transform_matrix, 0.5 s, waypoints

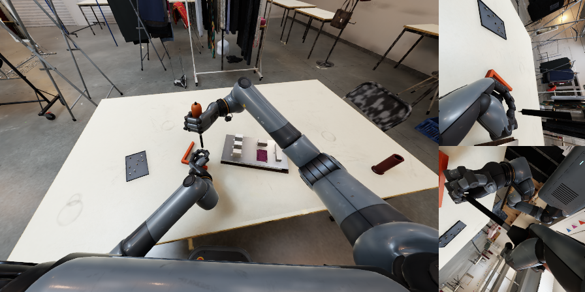R 526 152 249, 12 99 -8, -99 11 -6, 0, tips 38 57 106, 24 37 70, 6 36 69, -12 32 64. L 523 87 91, 95 -29 10, -29 -76 58, 0, tips 17 -40 107, 24 -49 108, 6 -44 70, -13 -41 63. Base. Camera 127 3 602, 64 2 -77, 4 -100 0
right matrix: 0.052 -0.991 0.119 0.526 -0.091 0.114 0.989 0.152 -0.995 -0.062 -0.084 0.249; gripper: 0.000; thumb: 0.038 0.057 0.106; index: 0.024 0.037 0.070; middle: 0.006 0.036 0.069; ring: -0.012 0.032 0.064
left matrix: 0.098 -0.293 0.951 0.523 0.581 -0.759 -0.294 0.087 0.808 0.581 0.096 0.091; gripper: 0.000; thumb: 0.017 -0.040 0.107; index: 0.024 -0.049 0.108; middle: 0.006 -0.044 0.070; ring: -0.013 -0.041 0.063
base: 0.000 0.000 0.000

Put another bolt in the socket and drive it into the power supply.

right matrix: 0.046 -0.990 0.136 0.527 -0.126 0.130 0.983 0.148 -0.991 -0.063 -0.119 0.260; thumb: 0.037 0.060 0.104; index: 0.024 0.046 0.057; middle: 0.007 0.046 0.058; ring: -0.012 0.043 0.052
left matrix: 0.114 -0.360 0.926 0.525 0.584 -0.730 -0.356 0.096 0.804 0.581 0.127 0.099; thumb: 0.017 -0.035 0.107; index: 0.025 -0.056 0.108; middle: 0.006 -0.044 0.073; ring: -0.013 -0.040 0.065
